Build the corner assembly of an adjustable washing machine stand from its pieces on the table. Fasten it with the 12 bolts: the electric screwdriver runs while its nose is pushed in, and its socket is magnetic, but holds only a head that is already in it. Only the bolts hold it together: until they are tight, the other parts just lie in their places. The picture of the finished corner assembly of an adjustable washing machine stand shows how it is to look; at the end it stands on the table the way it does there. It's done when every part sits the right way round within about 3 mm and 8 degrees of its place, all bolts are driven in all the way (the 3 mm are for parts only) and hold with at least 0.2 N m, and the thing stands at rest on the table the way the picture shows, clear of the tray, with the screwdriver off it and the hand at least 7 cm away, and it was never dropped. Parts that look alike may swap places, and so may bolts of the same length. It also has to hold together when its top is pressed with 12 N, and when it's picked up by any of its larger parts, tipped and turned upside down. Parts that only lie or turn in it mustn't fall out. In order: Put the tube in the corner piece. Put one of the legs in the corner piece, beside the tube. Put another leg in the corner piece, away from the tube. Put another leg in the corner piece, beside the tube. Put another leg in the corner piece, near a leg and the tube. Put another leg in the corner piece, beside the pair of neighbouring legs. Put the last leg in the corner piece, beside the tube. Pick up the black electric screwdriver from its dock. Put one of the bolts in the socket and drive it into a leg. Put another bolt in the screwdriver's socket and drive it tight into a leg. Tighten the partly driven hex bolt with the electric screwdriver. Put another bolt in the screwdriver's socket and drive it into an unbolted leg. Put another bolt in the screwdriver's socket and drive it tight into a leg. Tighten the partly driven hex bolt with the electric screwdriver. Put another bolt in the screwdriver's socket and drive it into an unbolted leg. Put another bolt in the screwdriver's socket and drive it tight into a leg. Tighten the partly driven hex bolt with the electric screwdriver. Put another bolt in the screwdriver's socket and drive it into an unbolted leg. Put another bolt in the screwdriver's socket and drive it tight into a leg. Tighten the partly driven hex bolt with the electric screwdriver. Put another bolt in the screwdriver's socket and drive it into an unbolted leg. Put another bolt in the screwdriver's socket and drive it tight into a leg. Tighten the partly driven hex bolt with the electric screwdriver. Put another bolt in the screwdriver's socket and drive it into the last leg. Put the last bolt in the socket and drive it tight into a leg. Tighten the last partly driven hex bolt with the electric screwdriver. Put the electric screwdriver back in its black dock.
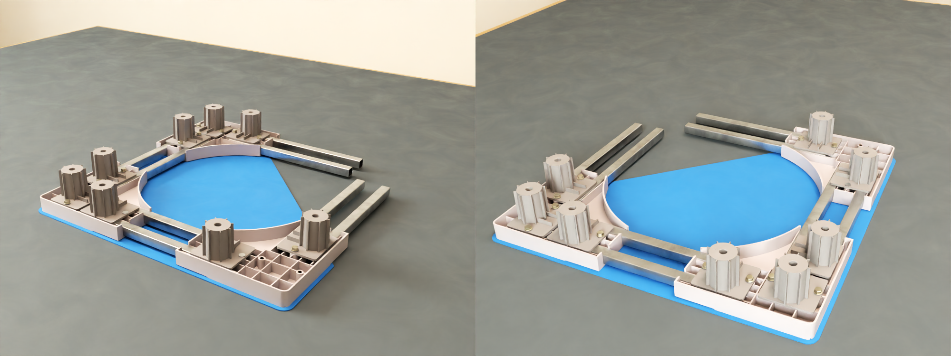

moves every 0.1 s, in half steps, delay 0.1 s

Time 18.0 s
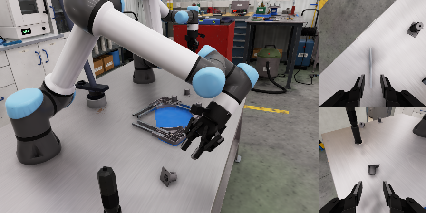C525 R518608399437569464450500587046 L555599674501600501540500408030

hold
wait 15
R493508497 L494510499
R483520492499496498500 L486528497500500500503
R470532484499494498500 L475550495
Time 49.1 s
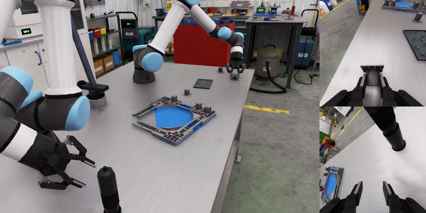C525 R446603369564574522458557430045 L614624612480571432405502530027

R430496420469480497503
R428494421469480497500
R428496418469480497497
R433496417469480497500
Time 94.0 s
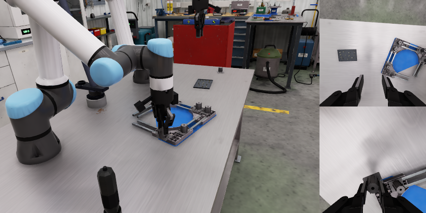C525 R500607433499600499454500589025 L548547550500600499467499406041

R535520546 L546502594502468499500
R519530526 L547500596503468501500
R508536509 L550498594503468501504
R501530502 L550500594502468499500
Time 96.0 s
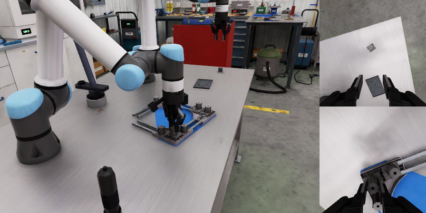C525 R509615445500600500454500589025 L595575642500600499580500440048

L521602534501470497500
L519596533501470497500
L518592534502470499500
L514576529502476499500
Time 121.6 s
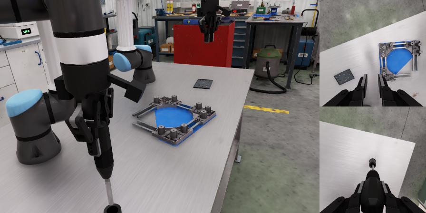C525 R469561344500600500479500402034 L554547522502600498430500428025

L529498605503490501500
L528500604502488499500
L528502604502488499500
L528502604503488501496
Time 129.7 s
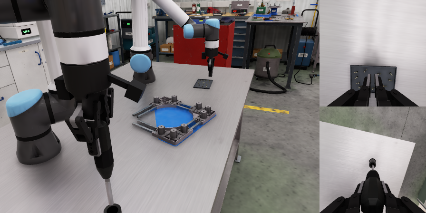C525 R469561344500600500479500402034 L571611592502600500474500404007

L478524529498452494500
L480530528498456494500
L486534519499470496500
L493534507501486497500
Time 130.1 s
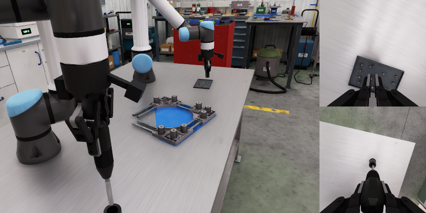C525 R469561344500600500479500402034 L567617598506600499506499400007

L498524501
hold
hold
L500500500
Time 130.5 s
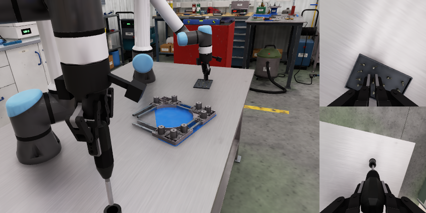C525 R469561344500600500479500402034 L567621599506600500510499400007

hold
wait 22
L497504499500504500500
L496512498500510500500
L499516498500510500500
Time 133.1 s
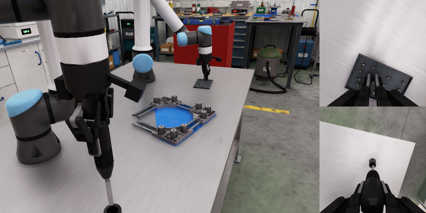C525 R469561344500600500479500402034 L566622598506600500506500400007

L500514500500506500500
L499512498
L499510498
hold
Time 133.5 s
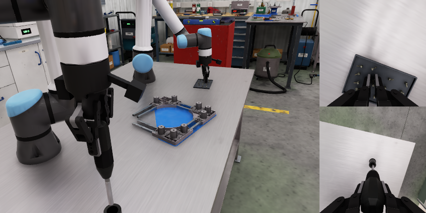C525 R469561344500600500479500402034 L566625598506600500503500400008

L500506500
hold
L500506500500500500492
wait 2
L500502500
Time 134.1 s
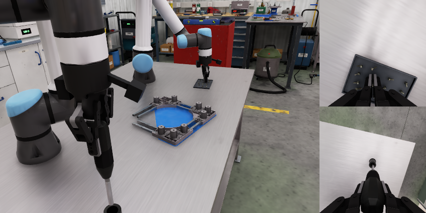C525 R469561344500600500479500402034 L566625598506600500503500400002

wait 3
L500492500
L500480500
hold
hold
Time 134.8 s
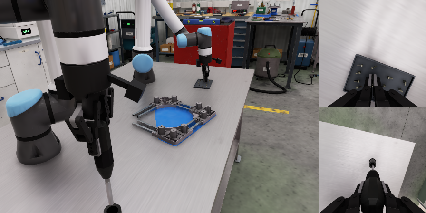C525 R469561344500600500479500402034 L566623598506600500503500400002

L500500500
hold
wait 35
R501496502 L499496498
R506488516500502500500 L498482497
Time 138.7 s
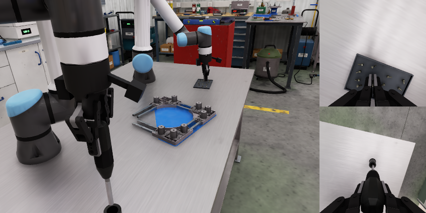C525 R469561344500600500479500402034 L566622598506600500503500400002

R513478534500506500500 L499466491499500506500
R522466555500510500500 L497464473495498518500
R528458570502514499500 L494470451491494533500
R532458584502514499500 L492480431488492547500
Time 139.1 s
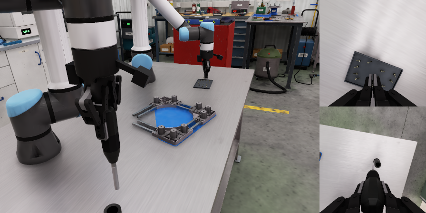C525 R474555355500600500471500404034 L565615592494600497505497400002

R535464592502514499500 L489490418487492557500
R534470598500516500500 L487496412488490561500
R533476596502516499500 L488496410488490561500
R535484599502516499500 L487496408488490561500
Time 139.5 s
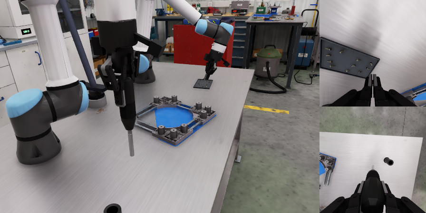C525 R480549373500600499462499408034 L563613576460591488513493401002

R538488600502516499500 L485496409488490561500
R538494600502516499500 L486494411489492563500
R537498598502516499500 L489492411491492562500
R537498598502516499500 L489494411491492562500
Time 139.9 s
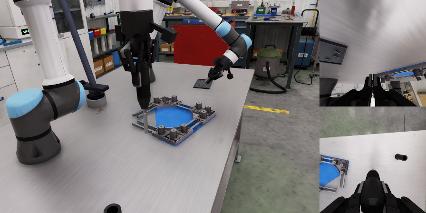C525 R488547395500600499451499413034 L560612557426565480522494403002

R539496599502514499500 L486496413492494560500
R539496599504514499500 L481496431494496549500
R539498599504516499500 L475498452496496534500
R538498597502516499500 L473500470497496517500
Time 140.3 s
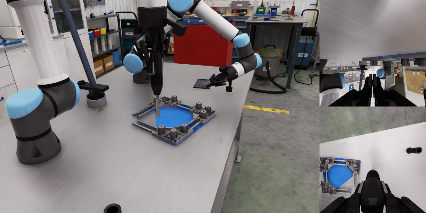C525 R496547417500600500441500419034 L557611541409532475526499403002

R538498600502516499500 L471502481498498508500
R538498600502516499500 L482500491
R538498600502516499500
R540500600502514499500
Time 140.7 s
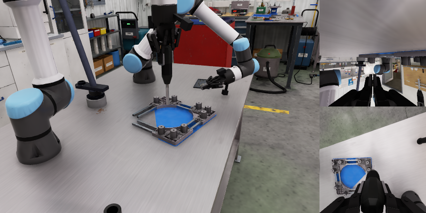C525 R504547439500600500431500427034 L552611537407527474527500404002

R542500599502514499500
R541498598502516499500
R538496597502516499500
R538498597502516499500
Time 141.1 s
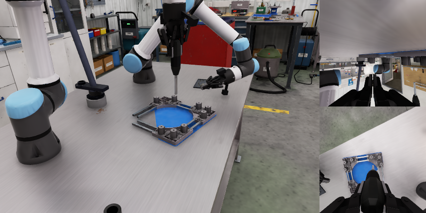C525 R513547461500600500423500436034 L552611537407527474527500404002

R538502597502516499500
R537502598502514499500
R537500598502514499500
R538500600502516499500
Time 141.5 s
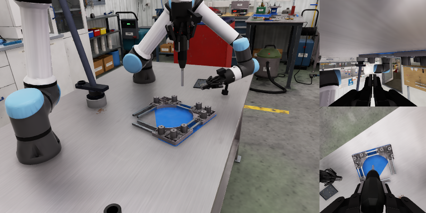C525 R521547483501600500416501446034 L552611537407527474527500404002

R538502600503516501500
R536508601503516501500
R537514598502516499500
R535524592502514499500
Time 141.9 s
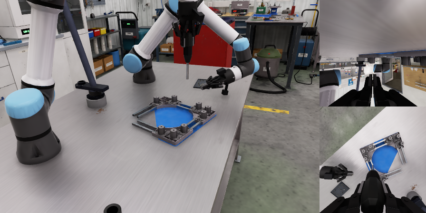C525 R529549508501600500409501458034 L552611537407527474527500404002

R534534588502514499500
R534548583502516499500
R533552579502516499500
R535548568502512499500
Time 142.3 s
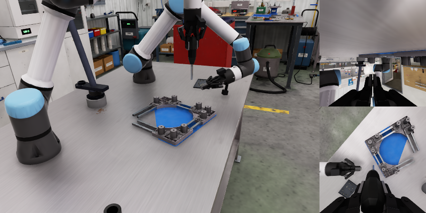C525 R535557524501600501405501467034 L552611537407527474527500404002

R537540552502508499500
R538526532502506499500
R533514517
R519504507
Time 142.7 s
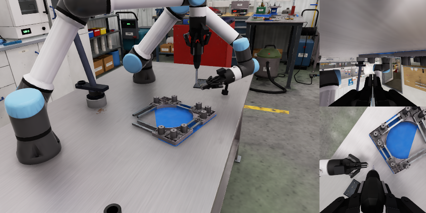C525 R543565535501600501404501473034 L552611537407527474527500404002

R506500501
hold
hold
hold
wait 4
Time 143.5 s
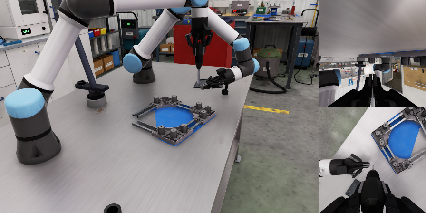C525 R545565535501600501404502473034 L552611537407527474527500404002

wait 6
R507500503
R513506506
R516510506
R516506506
R512504504
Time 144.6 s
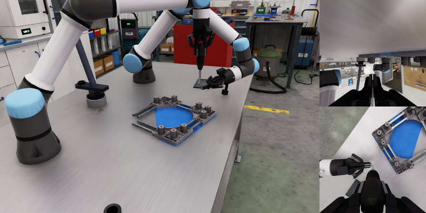C525 R547567536501600501404501473034 L552611537407527474527500404002

R506506501500498500500
R502502499500476500500
R499500498500448500500
R499498498500434500500
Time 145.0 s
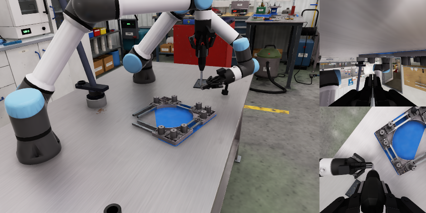C525 R549568537501600501406501466034 L552611537407527474527500404002

R499498498500430500500
R500498500500428500500
R499498503500426500500
R498498501500428500500
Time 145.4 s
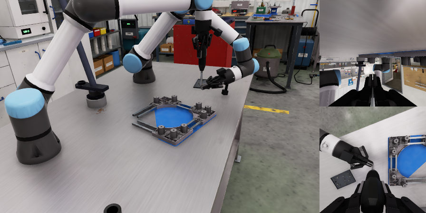C525 R548568536500600502436501423034 L552611537407527474527500404002

R496498498500428500500
R499500496500428500500
R505500497500432500500
R506500501500446500500 L500498500
